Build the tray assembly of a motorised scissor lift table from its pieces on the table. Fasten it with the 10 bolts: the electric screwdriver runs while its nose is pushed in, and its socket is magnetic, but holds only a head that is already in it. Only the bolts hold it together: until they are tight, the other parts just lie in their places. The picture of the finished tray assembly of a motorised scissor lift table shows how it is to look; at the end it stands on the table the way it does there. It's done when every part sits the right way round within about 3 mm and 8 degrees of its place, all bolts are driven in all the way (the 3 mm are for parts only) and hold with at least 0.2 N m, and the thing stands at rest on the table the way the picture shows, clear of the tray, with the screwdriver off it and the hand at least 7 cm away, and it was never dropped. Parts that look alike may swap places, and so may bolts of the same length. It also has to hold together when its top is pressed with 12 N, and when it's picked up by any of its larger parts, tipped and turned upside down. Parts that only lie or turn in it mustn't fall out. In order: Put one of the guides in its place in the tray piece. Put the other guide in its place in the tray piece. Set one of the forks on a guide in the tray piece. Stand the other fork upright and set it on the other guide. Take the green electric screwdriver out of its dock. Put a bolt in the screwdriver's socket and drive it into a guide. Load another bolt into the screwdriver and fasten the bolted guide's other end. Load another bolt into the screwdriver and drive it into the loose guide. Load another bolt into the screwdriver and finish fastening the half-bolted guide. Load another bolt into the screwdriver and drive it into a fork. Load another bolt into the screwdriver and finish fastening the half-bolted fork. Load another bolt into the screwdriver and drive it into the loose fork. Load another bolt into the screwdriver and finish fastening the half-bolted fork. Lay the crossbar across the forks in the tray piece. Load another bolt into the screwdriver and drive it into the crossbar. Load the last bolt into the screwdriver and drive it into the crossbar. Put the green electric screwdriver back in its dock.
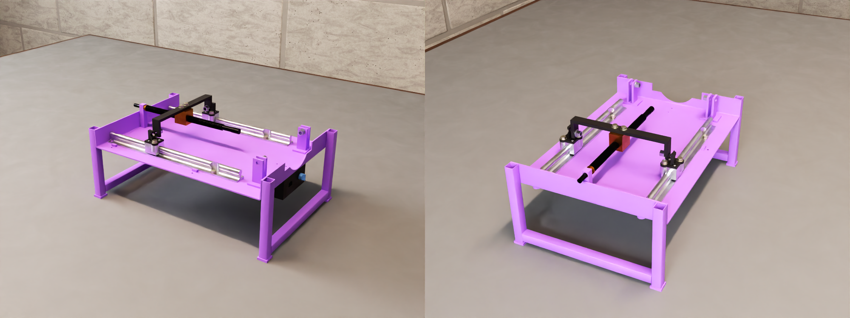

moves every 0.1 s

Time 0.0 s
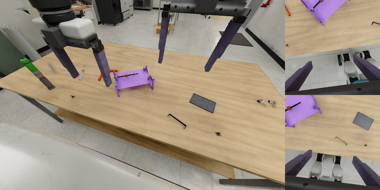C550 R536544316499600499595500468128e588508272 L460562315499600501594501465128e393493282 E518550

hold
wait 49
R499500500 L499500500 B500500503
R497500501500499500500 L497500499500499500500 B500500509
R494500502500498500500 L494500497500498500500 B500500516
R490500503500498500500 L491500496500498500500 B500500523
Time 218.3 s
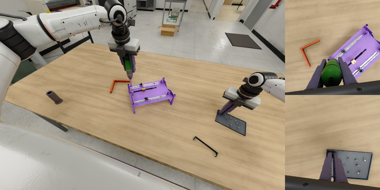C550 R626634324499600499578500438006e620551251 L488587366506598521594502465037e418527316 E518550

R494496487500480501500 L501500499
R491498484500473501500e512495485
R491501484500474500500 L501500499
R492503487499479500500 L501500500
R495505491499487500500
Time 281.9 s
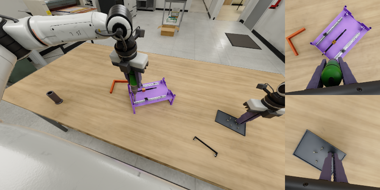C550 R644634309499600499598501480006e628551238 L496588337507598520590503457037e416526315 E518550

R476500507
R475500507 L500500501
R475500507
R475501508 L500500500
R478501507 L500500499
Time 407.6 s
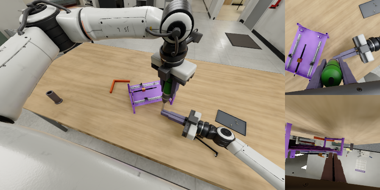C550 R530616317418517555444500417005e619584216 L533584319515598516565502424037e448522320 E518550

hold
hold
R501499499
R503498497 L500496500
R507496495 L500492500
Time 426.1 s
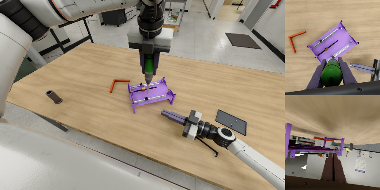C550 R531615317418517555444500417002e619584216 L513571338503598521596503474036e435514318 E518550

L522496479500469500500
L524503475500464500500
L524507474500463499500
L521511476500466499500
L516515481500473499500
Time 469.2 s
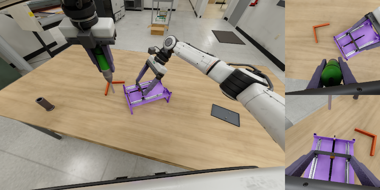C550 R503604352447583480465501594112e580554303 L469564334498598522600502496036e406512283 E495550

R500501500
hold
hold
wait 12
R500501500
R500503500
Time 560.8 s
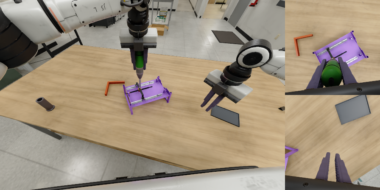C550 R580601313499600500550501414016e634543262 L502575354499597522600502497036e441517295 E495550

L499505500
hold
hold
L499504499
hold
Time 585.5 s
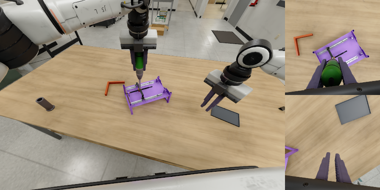C550 R580601313499600500550501414016e634543262 L502576353498598522600503497036e441517295 E495550

L500504500
L500506500
L500507501
L500506501
L500506501
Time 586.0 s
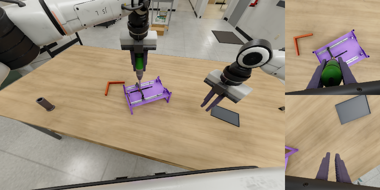C550 R580601313499600500550501414016e634543262 L502577353498598522600503497036e441518295 E495550

hold
L501506500
L501506501
L500507501
hold
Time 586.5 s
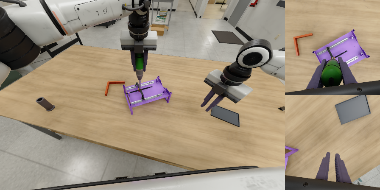C550 R580601313499600500550501414016e634543262 L502577353498598522600503497036e442518295 E495550

hold
hold
L499507501
L499506500
hold
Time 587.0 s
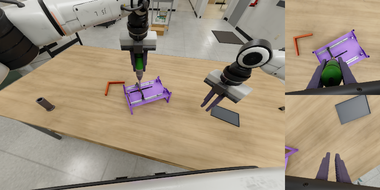C550 R580601313499600500550501414016e634543262 L501577353498598522600502497036e441518295 E495550

L500507500
L501507501
hold
hold
hold
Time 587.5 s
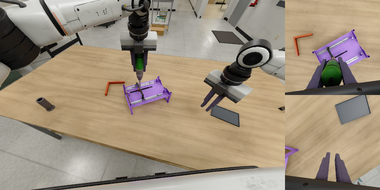C550 R580601313499600500550501414016e634543262 L502577353498598522600503497036e441518295 E495550

L500507501
hold
hold
L500507501
hold
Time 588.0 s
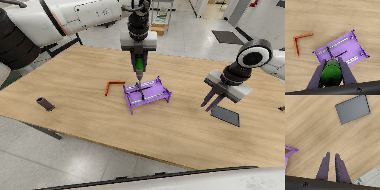C550 R580601313499600500550501414016e634543262 L502578353498598522600503497036e441518295 E495550

hold
hold
hold
hold
hold
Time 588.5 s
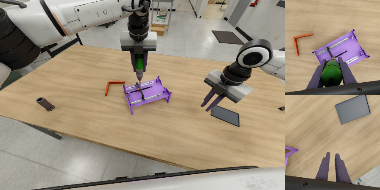C550 R580601313499600500550501414016e634543262 L502578353498598522600503497036e441518295 E495550

hold
hold
hold
hold
hold
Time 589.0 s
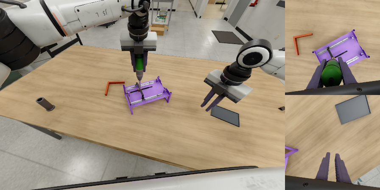C550 R580601313499600500550501414016e634543262 L502578353498598522600503498036e441518295 E495550

hold
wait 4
L500504501
L500502500
L500499500
L500497501
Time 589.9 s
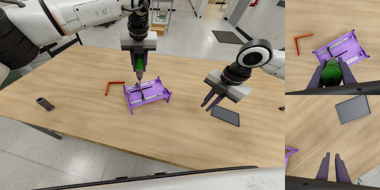C550 R580601313499600500550501414016e634543262 L502577353498598522600503497036e441518295 E495550

L500498501
hold
hold
L500502500
L500505500
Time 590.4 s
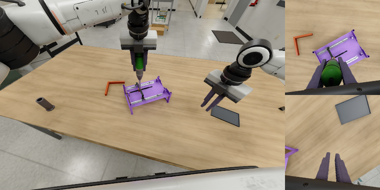C550 R580601313499600500550501414016e634543262 L502577353498598522600503497036e441517295 E495550

L500507500
L500506500
L500505500
hold
hold
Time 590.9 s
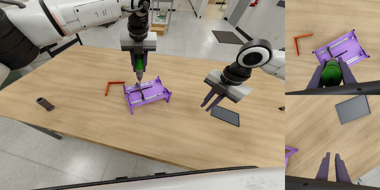C550 R580601313499600500550501414016e634543262 L502578353498598522600502497036e441518295 E495550

hold
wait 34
L500502501500499500500
L499499501500497500500
L498493500500496500500
L494488500500496500500
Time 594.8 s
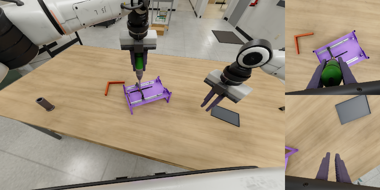C550 R580601313499600500550500414016e634543262 L501576353498598522600502501036e441517295 E495550

L487482499500496501500
L479480497500496501500
L469487497500497500500e474490495
L460493497500497500500
L455498495499496500500
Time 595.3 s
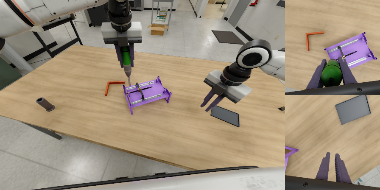C550 R580601313499600500550501414016e635543262 L485571352496598522600503508036e430513292 E495550

L453500493499496500500
L452500494500496500500
L451500495500496500500
L451500495499495500500
L452500495499495500500
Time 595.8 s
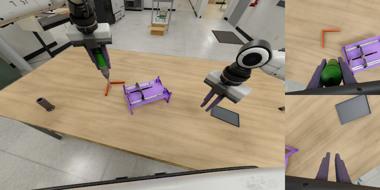C550 R580601313499600500550501414016e635543262 L458571349494598521599502517036e408515285 E495550

L451500495500494500500
L450499495500494501500
L451500495499494501500
L452501495499494500500
L452501494500494500500e478502479
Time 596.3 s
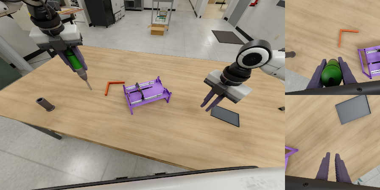C550 R580601313499600500550501414016e634543262 L430572347492598520596502528036e393518275 E495550

L452500493500494500500
L453499494500493501500
L454499495500493501500
L454500496500494500500
L453500495500494500500
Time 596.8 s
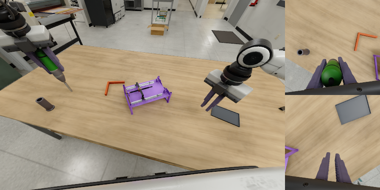C550 R580601313499600500550501414016e635543262 L404572344490598519592502539036e383520264 E495550

L452500494500494500500
L452501493500494500500
L452501494500494501500
L452500495500494501500e494500489
L452499495501493500500
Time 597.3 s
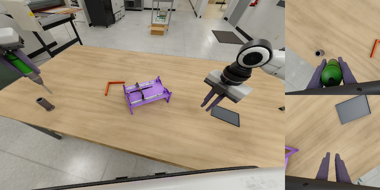C550 R580601313499600500550501414016e635543262 L377574341488598517587502549036e378522257 E495550

L453500495501494500500
L457503495500495501500
L464506496500495501500
L473508497500496501500
L483509497
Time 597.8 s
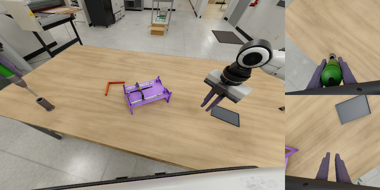C550 R580601313499600500550500414016e635543262 L358577340486598517582502557036e376524255 E495550

L492508498500499500500
L498505499
hold
hold
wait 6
L500499500
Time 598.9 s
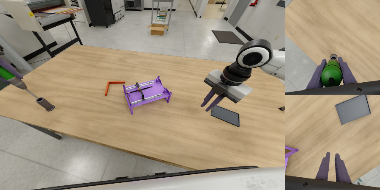C550 R580601313499600500550500414016e635543262 L356580339486598516582502557036e376525254 E495550

L500502501
L500507501
L500514500
L500520499
L499525500
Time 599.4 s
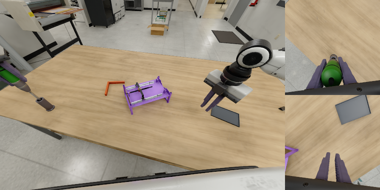C550 R580601313499600500550500414016e635543262 L355586339486598516582502557036e375528254 E495550

L499529500
L500530499
L501527499
L501521499
L501515499
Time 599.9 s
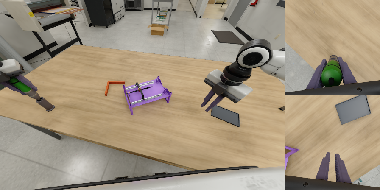C550 R580601313499600500550500414016e635543262 L355602339486598516582502557036e374533253 E495550

L501509499
L500505500
L500503500
L500502500
hold
hold
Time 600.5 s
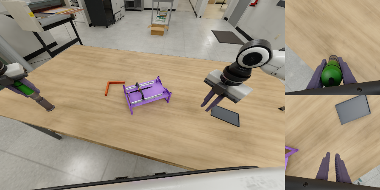C550 R580601313499600500550501414016e634543262 L355605339486598516582502557036e374534253 E495550

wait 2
L499503500500500500530
hold
L499501500
L499498500e500495499
L499493500
L500485500
L500480500
